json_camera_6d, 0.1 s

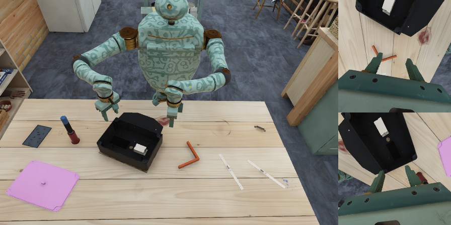R -295 13 1057, -4 65 76, -60 59 -54, 56. L 16 35 1055, -4 64 76, 13 -75 64, 65. Base. Camera 1083, 4 -65 -76
{"right": {"position": [-0.295, 0.013, 1.057], "rotation": [0.796, 0.477, -0.372, -0.604, 0.588, -0.537], "gripper": 0.056}, "left": {"position": [0.016, 0.035, 1.055], "rotation": [-0.991, -0.124, 0.049, 0.126, -0.755, 0.643], "gripper": 0.065}, "base": [0.000, 0.000, 0.000]}

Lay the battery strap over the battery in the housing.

{"right": {"position": [-0.295, 0.013, 1.057], "rotation": [0.797, 0.477, -0.370, -0.603, 0.589, -0.539], "gripper": 0.056}, "left": {"position": [0.024, 0.035, 1.059], "rotation": [-0.993, -0.111, 0.038, 0.109, -0.757, 0.644], "gripper": 0.065}, "base": [0.000, 0.000, 0.000]}
